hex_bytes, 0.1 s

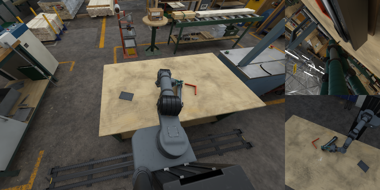R 438 796 717, 91 29 31, -25 96 -16, 10. Base. Camera 886, 0 83 56, 100 0 0

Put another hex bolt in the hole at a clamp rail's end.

7FF80C804800800800EE3800800800
